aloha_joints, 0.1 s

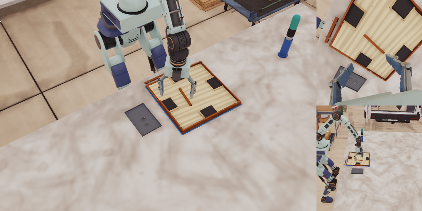R joints 10 38 1 106 -2 35 34, 510 -83 79, 1 -1 -100, 68 74 0, 113. Torso joints 344. Base. Camera 1214 -636 1099, -53 34 -78, 56 83 -1
[0.182, 0.663, 0.018, 1.848, -0.030, 0.612, 0.600, 0.82, 0.344, 0.000, 0.000, 0.000]

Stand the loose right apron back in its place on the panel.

[0.066, 0.670, -0.072, 1.863, 0.059, 0.596, 0.895, 0.86, 0.344, 0.000, 0.000, 0.000]
